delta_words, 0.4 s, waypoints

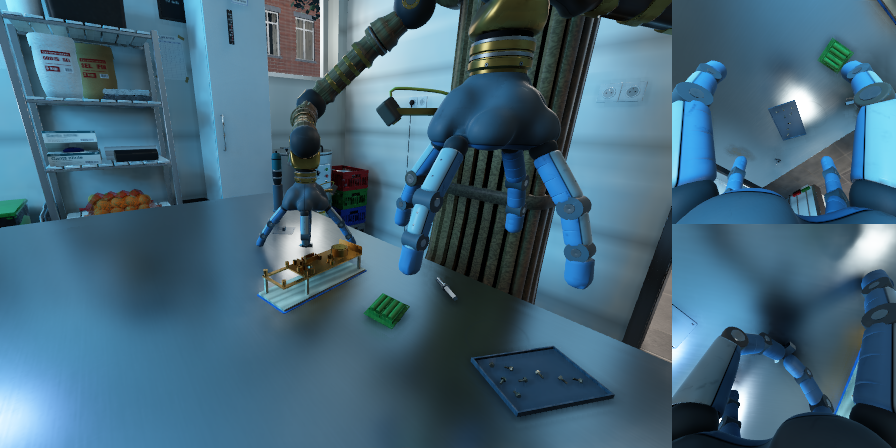R -79 333 817, 0 100 -1, 3 -1 -100, 5, tips 0 -12 162, 130 0 170, 0 13 162, -130 0 170. L 167 132 353, 0 100 0, -59 0 81, 195, tips 0 110 179, 110 0 179, 0 -110 179, -110 0 179. Base. Camera 345, 0 32 95, 100 -1 0

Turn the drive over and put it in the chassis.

R right 5 up 107 near 39 ccw 10 close 5t500501499i500500499m500498498r499500499 L right 0 B500500500
